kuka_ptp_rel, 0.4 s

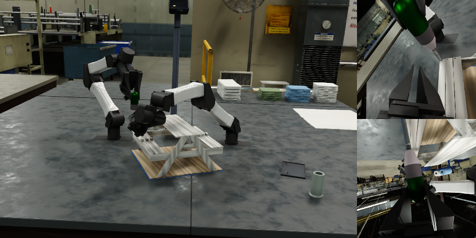R joints 45 -51 124 44 103 5, 245 -163 256, 78 46 -43, -52 85 -3, 35. L joints 42 56 39 66 22 59, 315 -163 185, -53 -77 -36, -35 58 -74, 14. Camera 1751 82 589, -96 -3 -27, -4 100 3

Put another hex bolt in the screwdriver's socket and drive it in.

R: PTP_REL {A1 0.86, A2 -1.45, A3 -1.39, A4 -6.58, A5 1.29, A6 -0.29}
R: GRIP(25.4)
L: GRIP(14.3)
